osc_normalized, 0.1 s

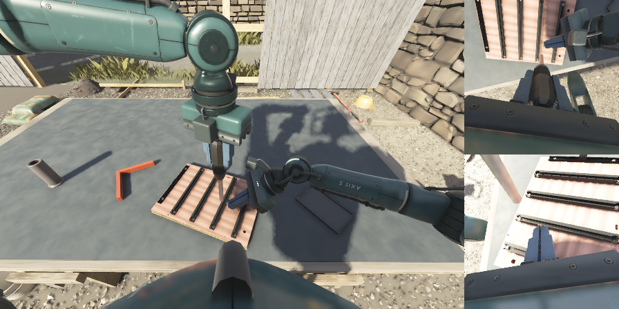R 386 -1 57, -7 76 -65, 99 10 1, 2. L 370 27 256, 0 0 -100, -47 -88 0, 30. Base. Head 0 43. Camera 112 0 509, 73 0 -68, 0 -100 0

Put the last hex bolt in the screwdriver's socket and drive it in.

[0.017, -0.006, 0.062, 0.154, -0.002, -0.066, 1.00, 0.047, -0.033, 0.066, 0.000, 0.000, 0.000, 1.00, 0.000, 0.000, 0.000, 0.000, 0.000]
